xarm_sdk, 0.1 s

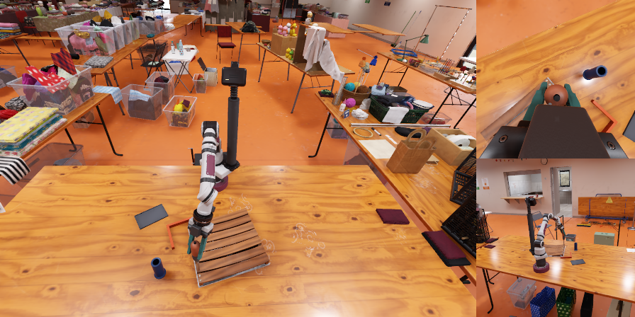R 434 356 189, 40 11 -91, 26 -97 0, 34. Camera 667 728 979, -61 -50 -62, -66 75 5
arm.set_servo_cartesian([434.2, 356.3, 189.2, 179.8, -24.6, 15.2])
arm.set_gripper_position(363)

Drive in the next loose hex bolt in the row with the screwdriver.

arm.set_servo_cartesian([432.7, 357.1, 192.2, 179.7, -24.6, 15.2])
arm.set_gripper_position(2)
